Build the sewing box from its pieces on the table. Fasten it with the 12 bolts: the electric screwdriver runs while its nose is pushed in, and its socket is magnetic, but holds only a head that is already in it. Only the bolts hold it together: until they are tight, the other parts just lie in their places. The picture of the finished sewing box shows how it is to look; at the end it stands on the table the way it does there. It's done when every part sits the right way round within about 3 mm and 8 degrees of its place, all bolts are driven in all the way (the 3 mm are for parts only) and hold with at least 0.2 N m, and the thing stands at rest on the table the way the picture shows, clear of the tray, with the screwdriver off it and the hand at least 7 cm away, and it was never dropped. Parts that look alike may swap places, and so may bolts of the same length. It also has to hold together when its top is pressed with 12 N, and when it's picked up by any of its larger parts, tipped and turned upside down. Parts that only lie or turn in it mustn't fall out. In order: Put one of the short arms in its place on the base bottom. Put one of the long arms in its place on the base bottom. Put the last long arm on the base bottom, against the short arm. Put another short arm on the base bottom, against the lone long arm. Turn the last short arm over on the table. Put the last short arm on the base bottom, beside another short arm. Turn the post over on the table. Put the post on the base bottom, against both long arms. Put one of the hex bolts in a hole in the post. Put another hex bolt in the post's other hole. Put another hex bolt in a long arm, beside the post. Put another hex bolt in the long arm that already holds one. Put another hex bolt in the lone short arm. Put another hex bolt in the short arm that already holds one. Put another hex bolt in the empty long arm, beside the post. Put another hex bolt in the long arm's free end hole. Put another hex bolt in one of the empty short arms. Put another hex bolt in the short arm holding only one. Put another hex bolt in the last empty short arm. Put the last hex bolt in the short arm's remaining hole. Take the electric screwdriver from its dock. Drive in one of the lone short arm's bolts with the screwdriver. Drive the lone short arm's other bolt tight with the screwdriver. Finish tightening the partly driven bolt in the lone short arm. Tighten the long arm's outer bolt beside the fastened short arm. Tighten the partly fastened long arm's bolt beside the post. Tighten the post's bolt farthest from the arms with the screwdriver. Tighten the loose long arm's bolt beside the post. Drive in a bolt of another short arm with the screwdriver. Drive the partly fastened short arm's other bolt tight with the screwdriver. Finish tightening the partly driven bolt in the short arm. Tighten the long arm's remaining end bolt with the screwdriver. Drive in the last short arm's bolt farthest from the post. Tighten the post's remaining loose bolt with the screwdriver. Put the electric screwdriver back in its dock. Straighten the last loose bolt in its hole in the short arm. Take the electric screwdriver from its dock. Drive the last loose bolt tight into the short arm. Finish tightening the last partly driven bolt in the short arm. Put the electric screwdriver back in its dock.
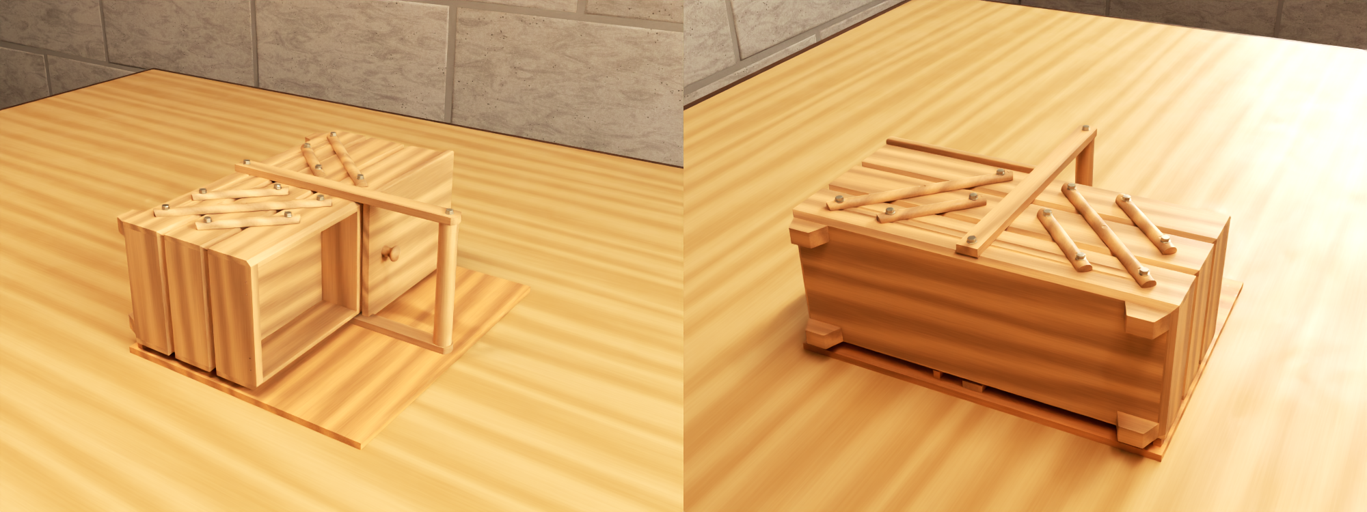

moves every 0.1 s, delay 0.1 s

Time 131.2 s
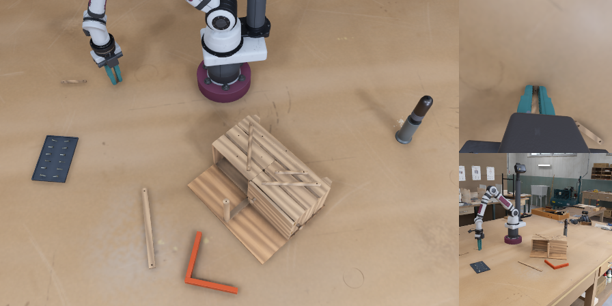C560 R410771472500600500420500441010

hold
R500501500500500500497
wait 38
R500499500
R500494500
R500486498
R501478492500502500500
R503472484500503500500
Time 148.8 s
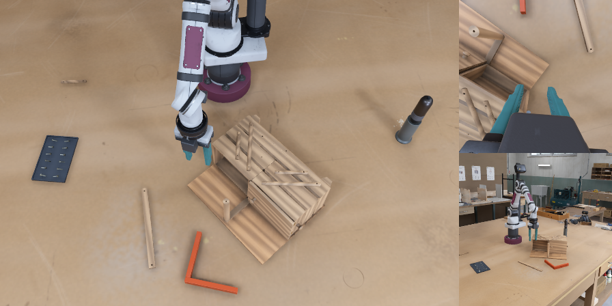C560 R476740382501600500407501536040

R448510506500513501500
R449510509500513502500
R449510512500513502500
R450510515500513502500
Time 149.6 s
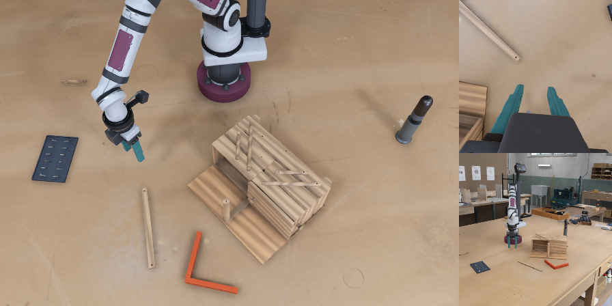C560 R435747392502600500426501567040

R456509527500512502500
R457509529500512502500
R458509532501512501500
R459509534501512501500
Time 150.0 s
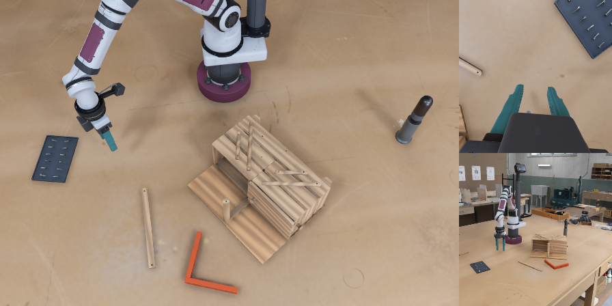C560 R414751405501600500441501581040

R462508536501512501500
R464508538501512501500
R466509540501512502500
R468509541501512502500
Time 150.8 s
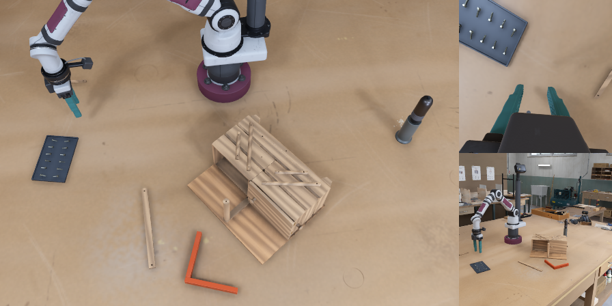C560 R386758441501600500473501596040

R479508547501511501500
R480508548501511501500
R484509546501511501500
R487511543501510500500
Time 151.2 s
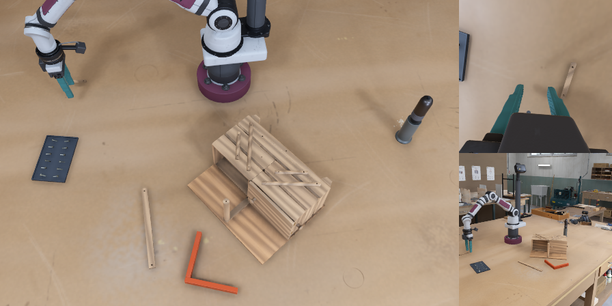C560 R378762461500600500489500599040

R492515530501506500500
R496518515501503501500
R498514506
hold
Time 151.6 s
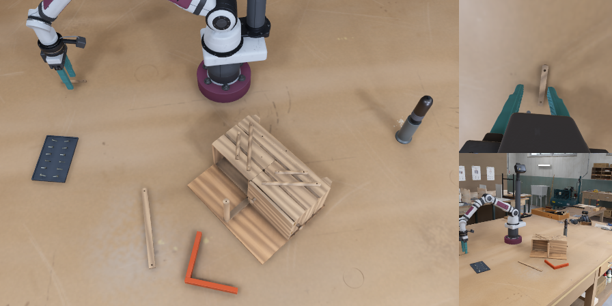C560 R375768469501600500495500600040

R500501500500500500500
hold
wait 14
R500503500
R500506500
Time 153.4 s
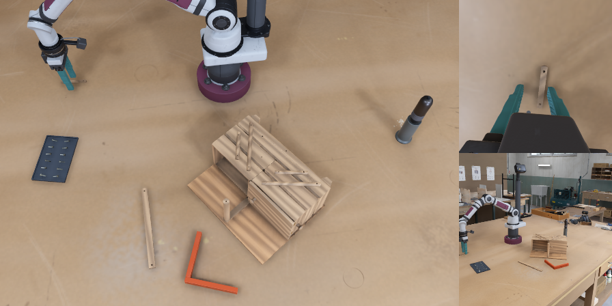C560 R375769469500600500495500600040

R500507500
R500506500500500501500
R499503498
R500501496
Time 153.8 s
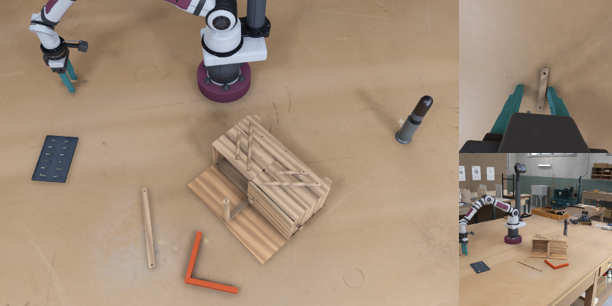C560 R375771469500600500496500600040

R500499495
R501498494
R500497493
R500497493
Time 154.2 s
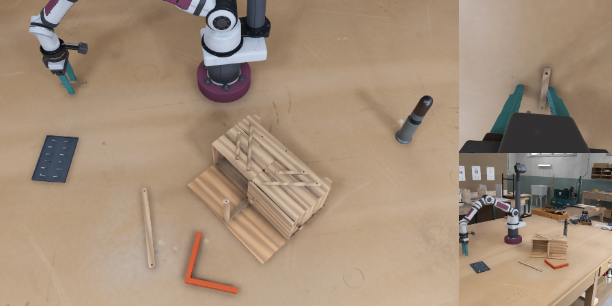C560 R375771466500600500496500600040

R500497494
R501498494
R501498493
R500498493
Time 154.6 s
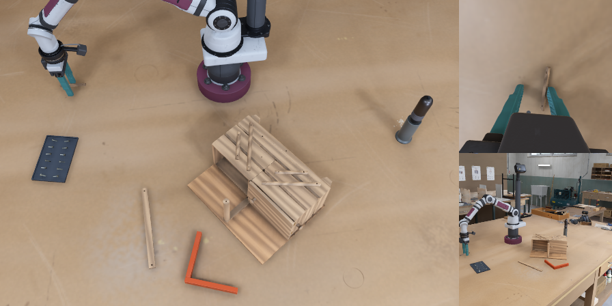C560 R376769463500600500496500600040

R500497495
R501495497500500500495
R507496503
R516499511500500500495
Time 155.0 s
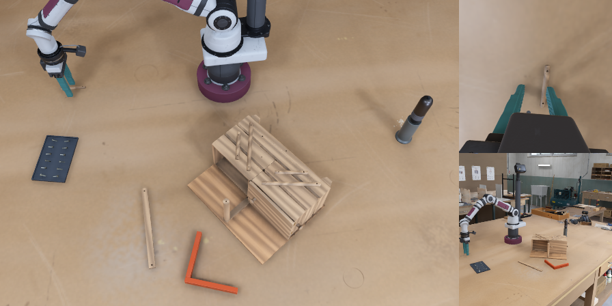C560 R377768463499600500496500600035

R519501514
R515501512500500499495
R509501507
R504501503
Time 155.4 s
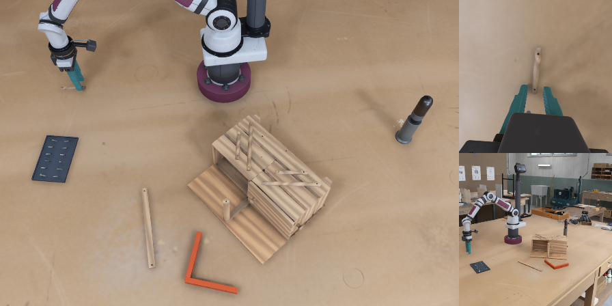C560 R383768467500600500496500600026

R501500501500500500500
hold
hold
hold
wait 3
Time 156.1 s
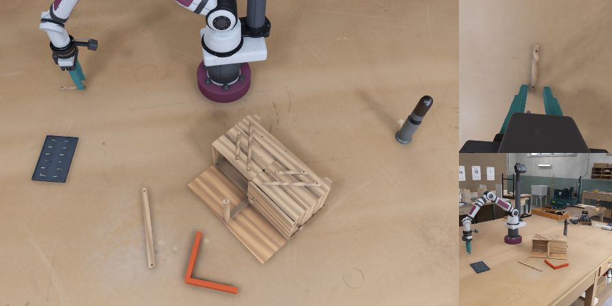C560 R383768468500600500496500600026

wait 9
R500502499500500500495
R500506497
R500508496
R499507498500500500497
R499505500
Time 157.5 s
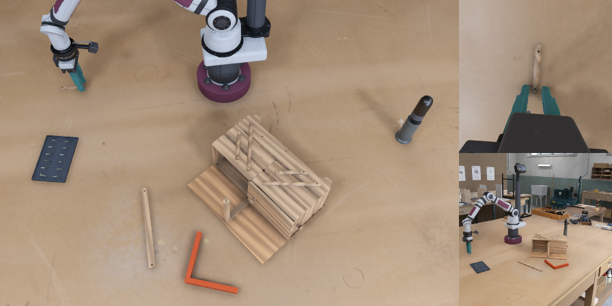C560 R383771467500600500496500600018

R500502500
R500501500500500500495
hold
R500501500500500500496
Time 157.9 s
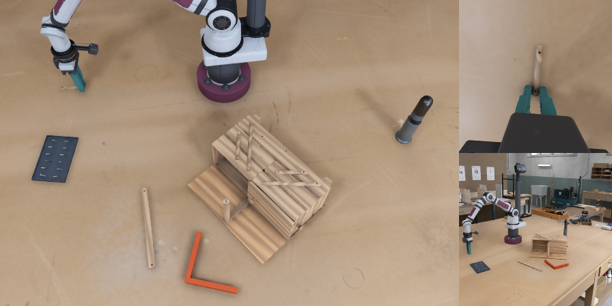C560 R383771467500600500496500600013

hold
R500501500500500500497
hold
hold
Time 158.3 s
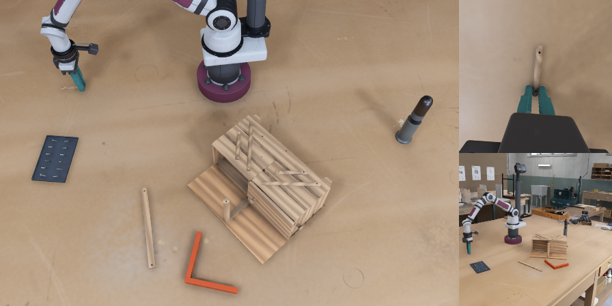C560 R383771467500600500496500600010

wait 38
R500500500
R500495500
R501487499
R504479493500498500500
R507475485500495500500
R512473474500492500500
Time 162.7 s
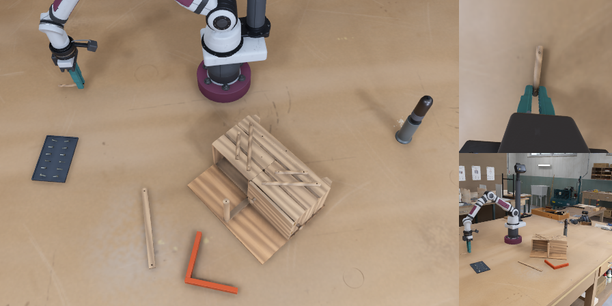C560 R384765464500600500494500600010

R517473464500490499500
R520473460500488499500
R520473459500488499500
R520473459499488499500
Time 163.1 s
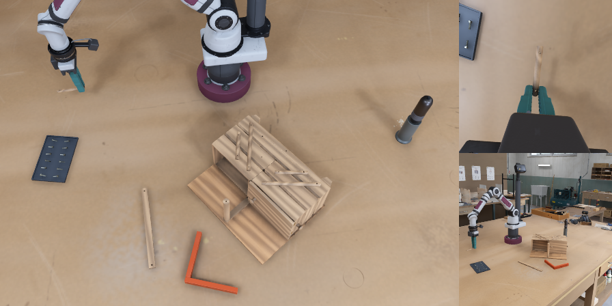C560 R391754452499600501480499598010

R521474458499488499500
R522475458499488499500
R524476459500488499500
R527479460500488499500
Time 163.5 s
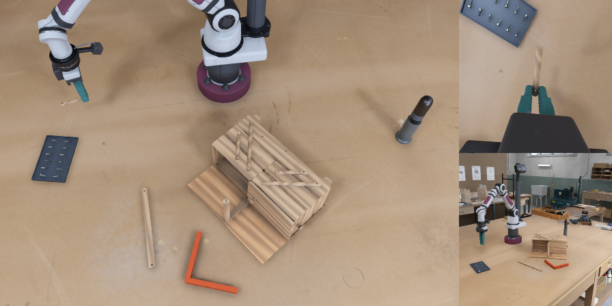C560 R401741432499600501461499592010

R531482462499487499500
R536486464499487499500
R539491466499487499500
R542495469499488499497
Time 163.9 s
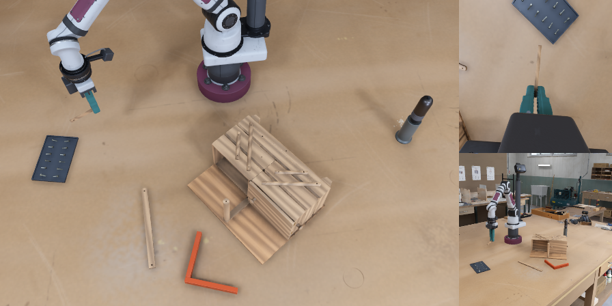C560 R415734416499600501444499583005

R545498472499488499500
R547499474499488499500
R548499476499488498504
R549499478500488498500
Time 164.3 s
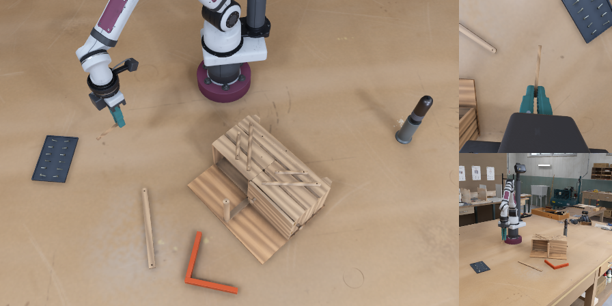C560 R432733405498600501432499573005

R549500479500489499500
R549500480499489499500
R550500481499488498500
R551500483499488498500
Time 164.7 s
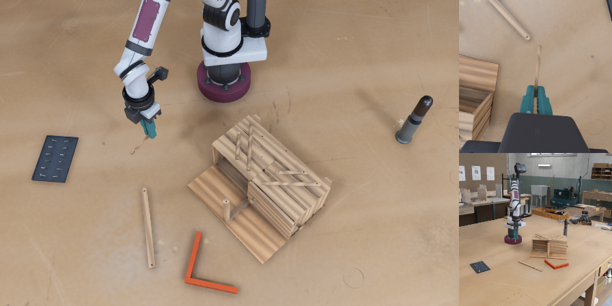C560 R456733396498600500419498559005

R551501485500488498500
R552501488500487498500
R553501492500487498500
R553500497499487498500
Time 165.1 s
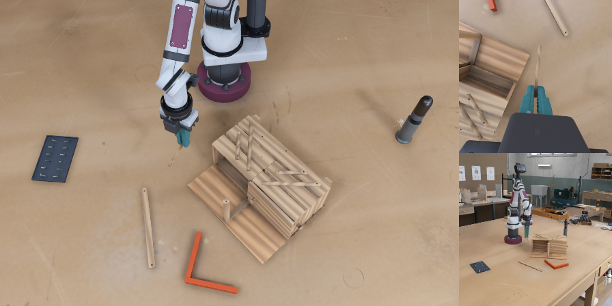C560 R475733390498600501411498545005

R553499502499488498500
R553500508500488498500
R552501512501487498500
R551500516501488498500
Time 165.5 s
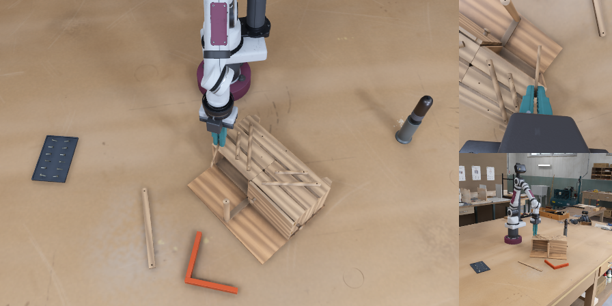C560 R500733392498600500403499525005

R549501517500489498500
R542504516500490498500
R533508513501492498500
R519514508501495499500
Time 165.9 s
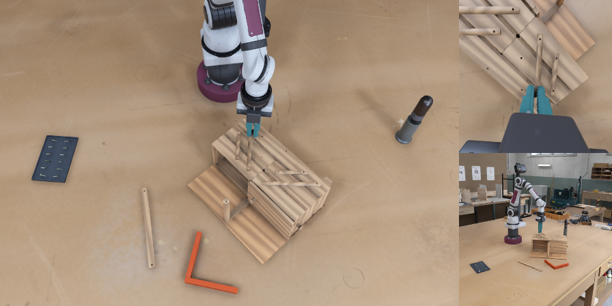C560 R518734398499600499401499511005

R508516502
R503510500
R501503500
hold
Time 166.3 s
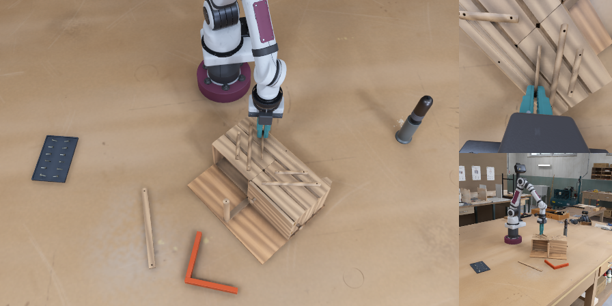C560 R523739400499600500400500506005

hold
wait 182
R500497500
R500492500
R505487502
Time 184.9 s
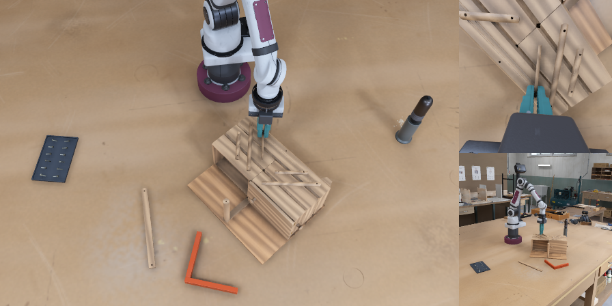C560 R523738400500600500400500506005

R515485506
R529488511
R541494515
R547501517
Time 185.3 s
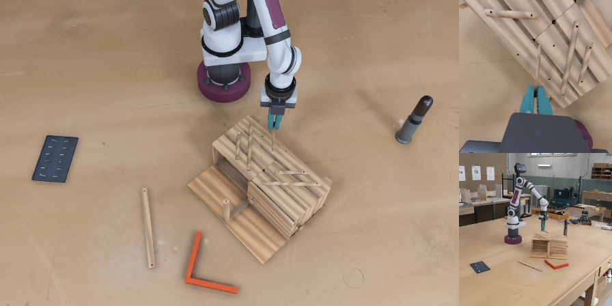C560 R534733405498600499400498506005

R549508518501500498500
R544518517
R536532514
R528542511
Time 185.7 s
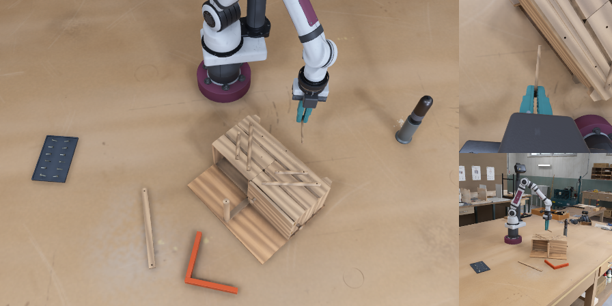C560 R552741412498600500400498506005

R521547509
R517547507
R514544505
R510538503
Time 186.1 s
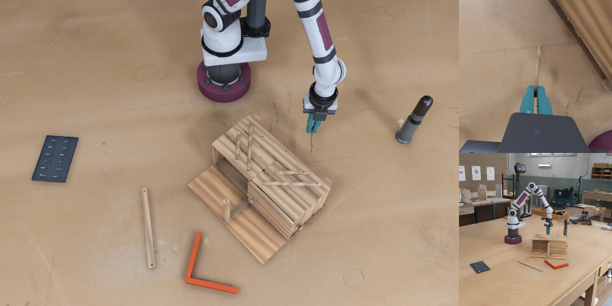C560 R560761415498600500400498507005

R505530502
R501521501
R500513500500500499500
R500506500
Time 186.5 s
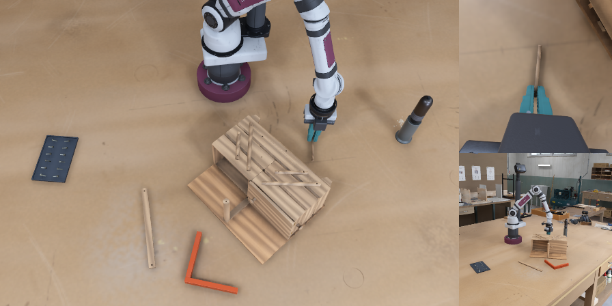C560 R561770415499600500400499507005

hold
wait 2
R500500500500500500535
hold
hold
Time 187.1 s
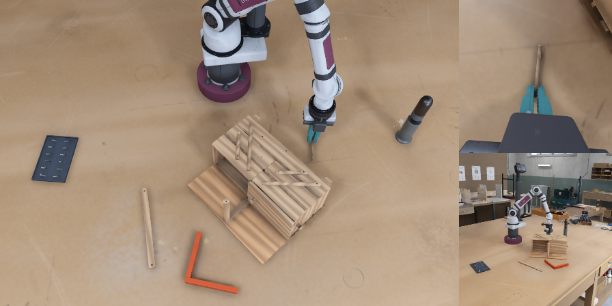C560 R561771415500600500400500506010

hold
hold
hold
hold
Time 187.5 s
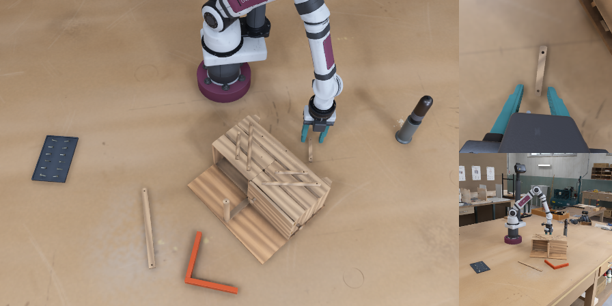C560 R561771415500600500400500506040

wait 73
R500500500500498500500
R499500499500491500500
R499500499500485500500
R500500499500482500500
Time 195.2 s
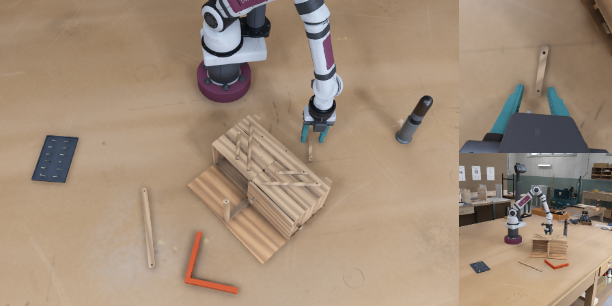C560 R561771415500600500400500497040

R500500499500481500500
R499500499500481500500
R499500499500481500500
R499500499500482500500
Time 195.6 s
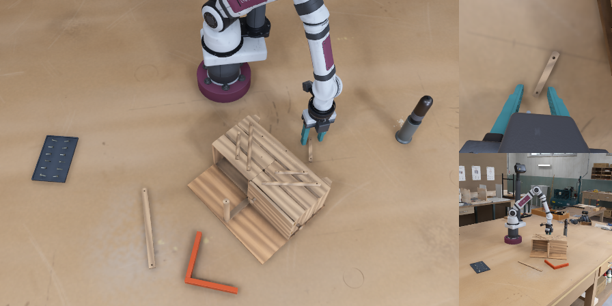C560 R561771415500600500405500469040

R500500499500482501500
R500500499499481501500
R500500499499481500500
R499499499500482500500
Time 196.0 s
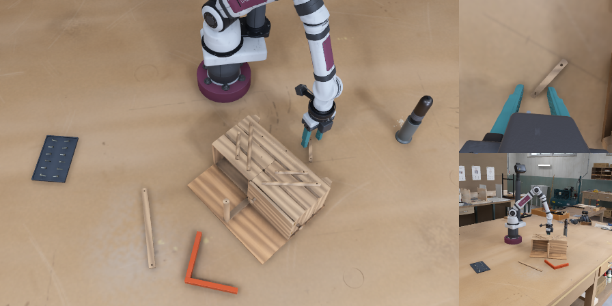C560 R561771414500600500417500444040

R499499499500482500500
R499500499500481500500
R499500500500481500500
R500500500500482500500
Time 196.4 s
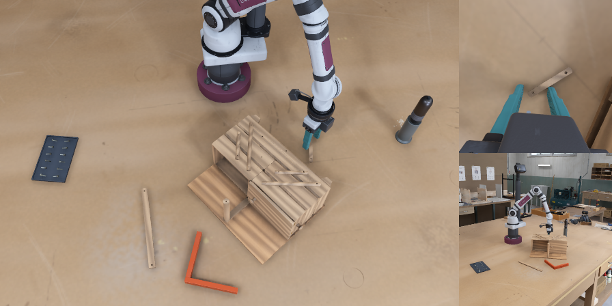C560 R560771414500600500437500423040

R500500499500482500500
R499500499500481501500
R499500499500481501500
R500500499500482500500
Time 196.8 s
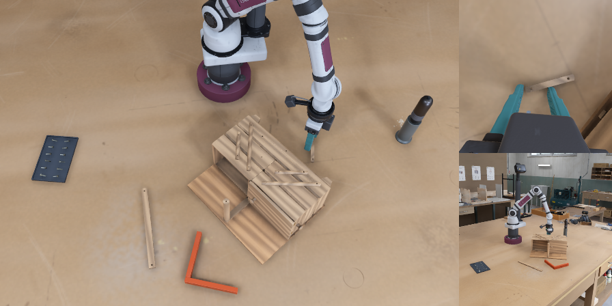C560 R560771413500600500457500410040

R500500499500482500500
R499500499500481500500
R499500499500482500500
R499500499500482500500
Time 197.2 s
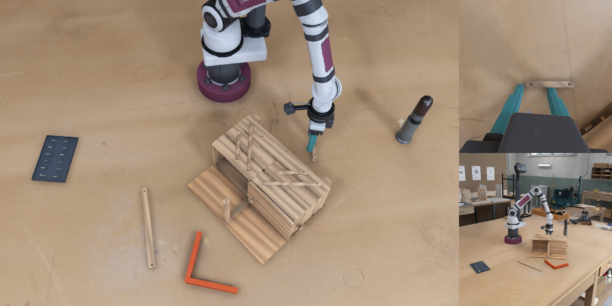C560 R560771413500600500488500401040

R500499499499481500500
R500499499499481500500
R499500499500482500500
R499500499500482500500
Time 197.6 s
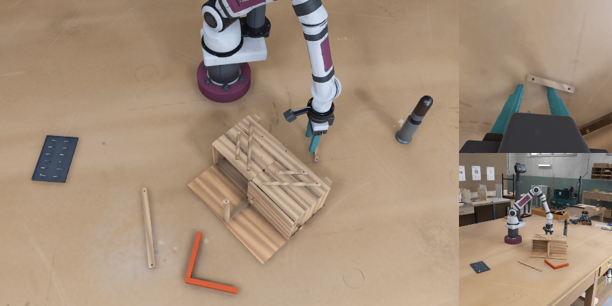C560 R560770412500600500517500401040

R499500499500482500500
R500500499500481500500
R500500499500481500500
R499500499500482501500
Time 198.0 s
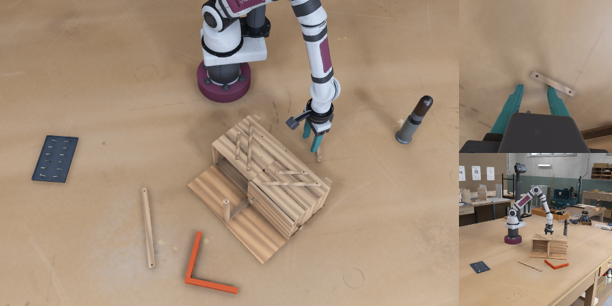C560 R559771412500600500543500410040

R499500499500482501500
R500500499500481500500
R500500499500481500500
R500499499500482500500
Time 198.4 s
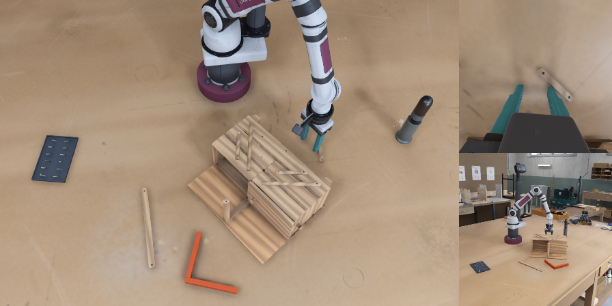C560 R559771412500600500567500426040

R500499499500482500500
R499500499500481500500
R499500499500481500500
R499500499500482500500
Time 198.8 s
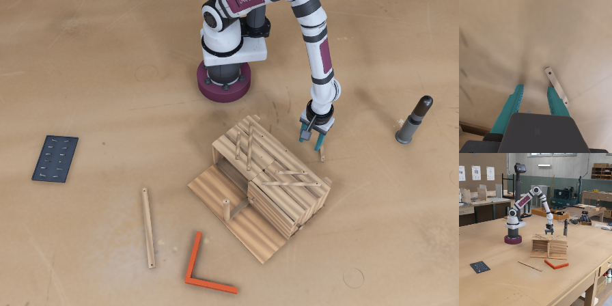C560 R559770411500600500585500448040

R500500499499482500500
R500500499499481500500
R499500499500481500500
R499500499500482500500
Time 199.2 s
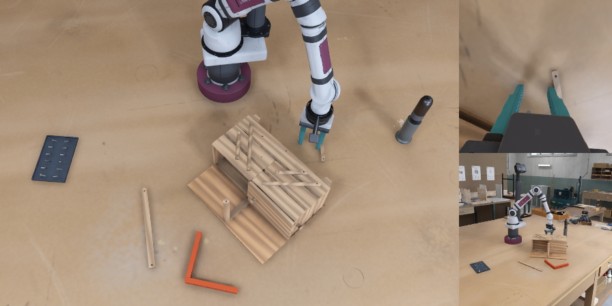C560 R559770411500600500597500474040

R499500498500484500500
R496500493500490500500
R493500489
R495502493
